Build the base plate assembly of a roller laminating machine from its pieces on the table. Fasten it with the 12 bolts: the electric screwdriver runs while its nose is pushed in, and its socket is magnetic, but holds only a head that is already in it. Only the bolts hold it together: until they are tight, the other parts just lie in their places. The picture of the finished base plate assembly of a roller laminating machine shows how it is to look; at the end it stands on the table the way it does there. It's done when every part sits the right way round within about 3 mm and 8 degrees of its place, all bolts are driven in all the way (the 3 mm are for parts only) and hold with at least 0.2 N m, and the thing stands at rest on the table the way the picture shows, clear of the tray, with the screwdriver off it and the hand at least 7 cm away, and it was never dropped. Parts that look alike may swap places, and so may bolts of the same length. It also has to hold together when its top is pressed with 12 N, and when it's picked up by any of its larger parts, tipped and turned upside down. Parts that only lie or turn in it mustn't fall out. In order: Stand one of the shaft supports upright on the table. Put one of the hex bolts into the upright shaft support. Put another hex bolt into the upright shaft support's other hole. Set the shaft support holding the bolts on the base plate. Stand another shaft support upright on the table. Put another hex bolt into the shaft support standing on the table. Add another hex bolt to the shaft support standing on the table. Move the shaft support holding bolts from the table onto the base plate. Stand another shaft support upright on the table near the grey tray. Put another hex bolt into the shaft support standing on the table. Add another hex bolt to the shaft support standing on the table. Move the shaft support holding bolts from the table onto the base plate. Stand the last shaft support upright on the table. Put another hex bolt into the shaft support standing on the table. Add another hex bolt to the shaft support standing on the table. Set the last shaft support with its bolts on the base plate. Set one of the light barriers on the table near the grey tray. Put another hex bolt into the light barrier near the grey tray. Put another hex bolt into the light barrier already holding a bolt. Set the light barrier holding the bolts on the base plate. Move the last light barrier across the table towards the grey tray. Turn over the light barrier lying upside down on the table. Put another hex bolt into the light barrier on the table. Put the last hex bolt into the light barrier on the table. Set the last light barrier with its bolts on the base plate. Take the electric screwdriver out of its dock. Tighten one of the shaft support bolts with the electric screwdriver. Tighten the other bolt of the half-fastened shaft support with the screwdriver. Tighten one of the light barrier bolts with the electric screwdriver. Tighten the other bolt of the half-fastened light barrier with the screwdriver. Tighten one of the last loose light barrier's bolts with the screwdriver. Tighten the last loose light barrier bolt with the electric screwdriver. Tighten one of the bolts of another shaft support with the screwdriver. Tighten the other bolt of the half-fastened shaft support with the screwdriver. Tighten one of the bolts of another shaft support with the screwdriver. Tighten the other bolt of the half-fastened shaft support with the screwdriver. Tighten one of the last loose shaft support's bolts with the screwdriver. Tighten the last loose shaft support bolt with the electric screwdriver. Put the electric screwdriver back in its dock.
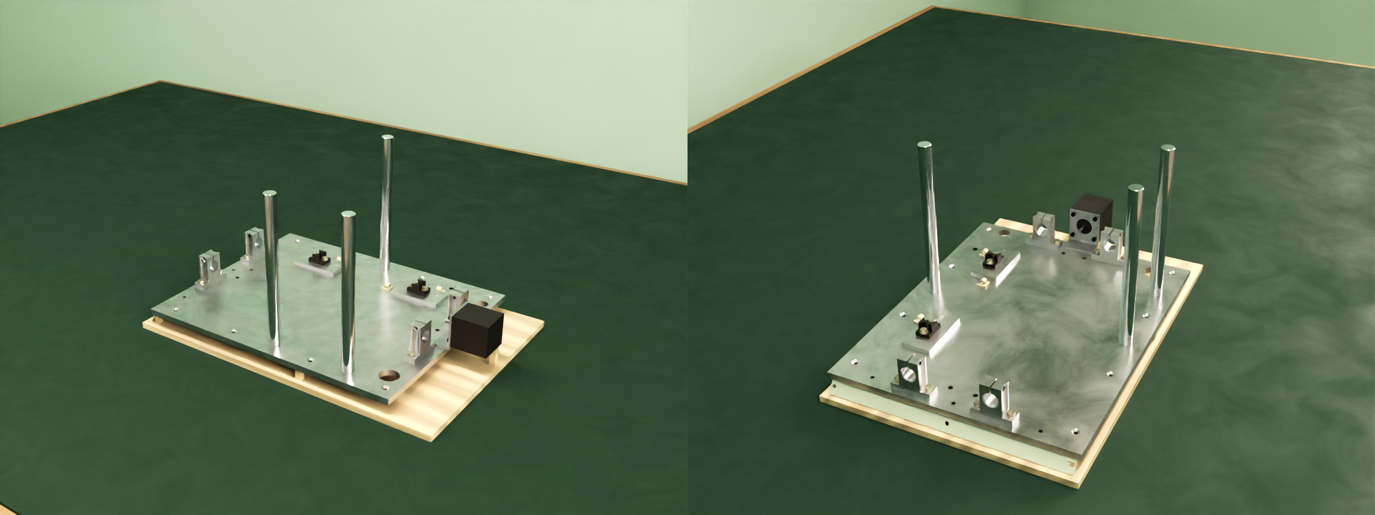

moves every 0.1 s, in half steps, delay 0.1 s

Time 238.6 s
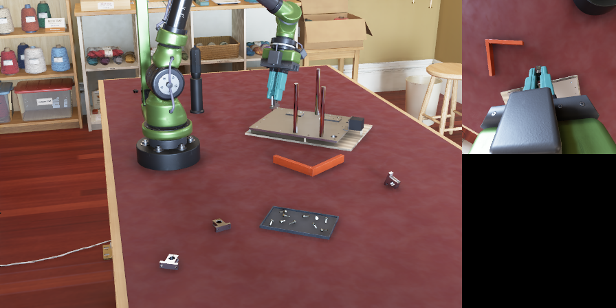C522 R528621654482593467415502552011e480528639

R473504599502496501500
R477510598502496501500
R484514598503496500500
R496518597503496500500
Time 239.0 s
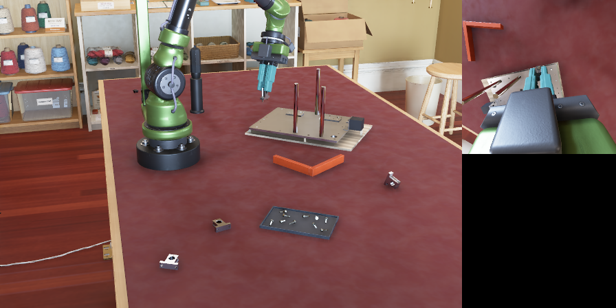C522 R523622675483593467413501550011e485531646

R508524594503496500500
R522532590503494500500
R530538581
R530542568503496500500
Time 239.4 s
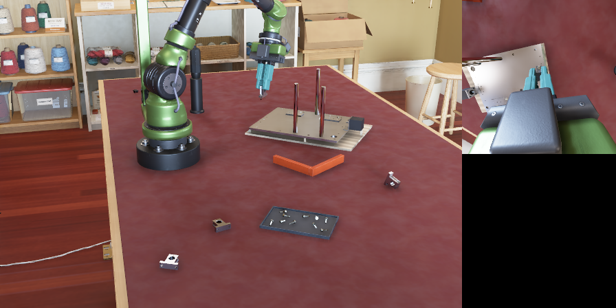C522 R527629695484593468412501547011e495539658

R528542551504498498500
R522536533504498498500
R516528518
R508518509
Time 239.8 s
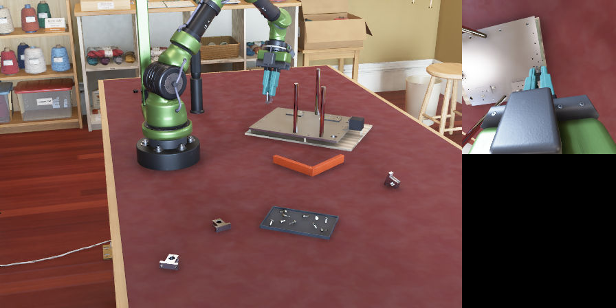C522 R531636703484594469411500545011e500546664

R503510503
R502504501
hold
hold
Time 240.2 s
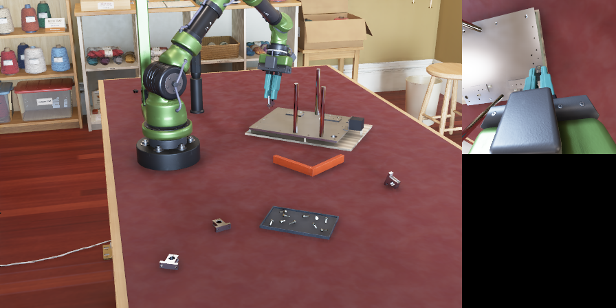C522 R531638703485594469411500545011e501547665

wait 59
R500502500
R500504500
R502510501
R503514500
R504516501
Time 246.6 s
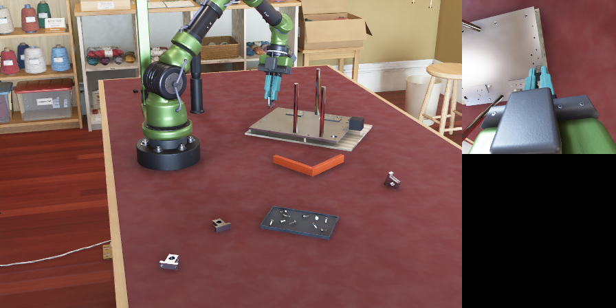C522 R532639704485594469411500545011e501548665

R502516501
R500514503
R499512502
R500510500
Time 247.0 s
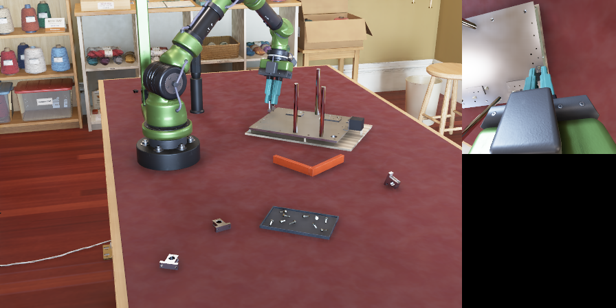C522 R532643704485594469411500545011e502549666

R500508500
R501508498
R501508498
R500508500
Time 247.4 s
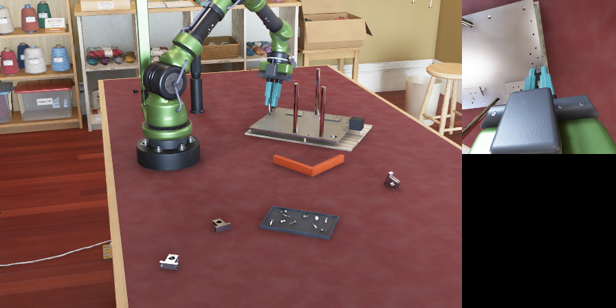C522 R532644704485594469411500545011e503550666

R500506500
hold
hold
hold
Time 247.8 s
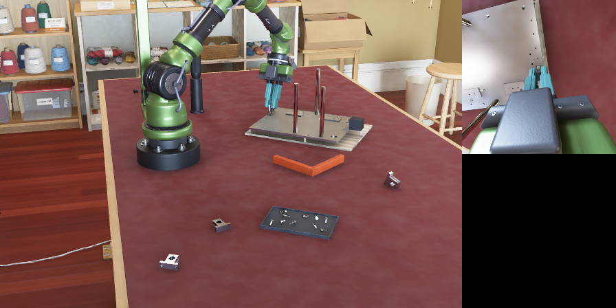C522 R532645704485594469411500545011e503550667

hold
hold
hold
hold
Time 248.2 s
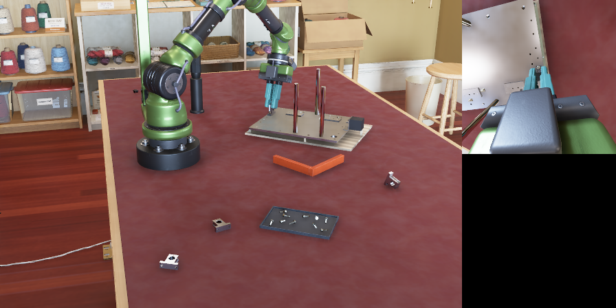C522 R532645704485594469411500545011e503550667

hold
hold
hold
hold
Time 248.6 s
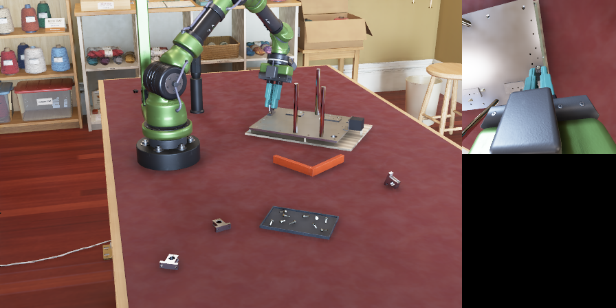C522 R532645704485594469411500545011e503550667

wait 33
R500502500500500500514
R500502500500500500509
hold
hold
hold
